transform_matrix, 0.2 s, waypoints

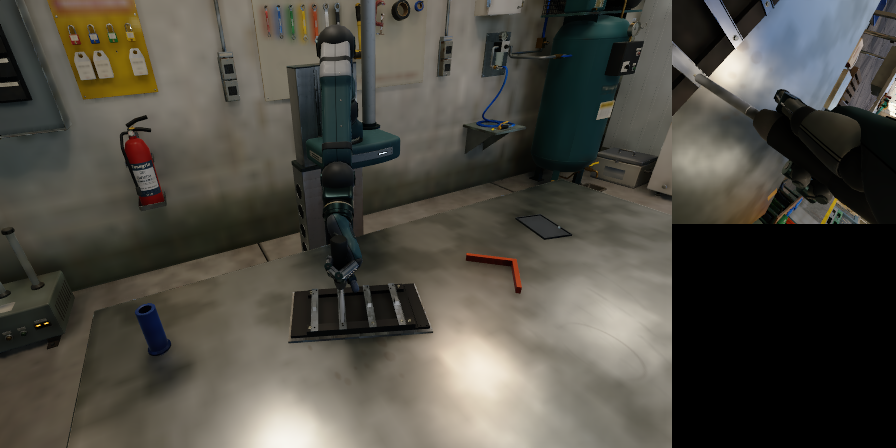R 672 -347 167, 29 -82 -49, 81 49 -33, 0, tips 66 96 78, 21 35 76, 5 33 70. Base. Camera 1212 -543 600, -81 35 -47, 42 91 -5
matrix: -0.510 0.808 0.294 0.672 0.295 0.485 -0.823 -0.347 -0.808 -0.333 -0.486 0.167; gripper: 0.000; thumb: 0.066 0.096 0.078; index: 0.021 0.035 0.076; middle: 0.005 0.033 0.070
base: 0.000 0.000 0.000

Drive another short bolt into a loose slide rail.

matrix: -0.510 0.809 0.291 0.672 0.297 0.483 -0.824 -0.347 -0.807 -0.334 -0.487 0.166; thumb: 0.065 0.095 0.080; index: 0.022 0.035 0.070; middle: 0.005 0.036 0.063
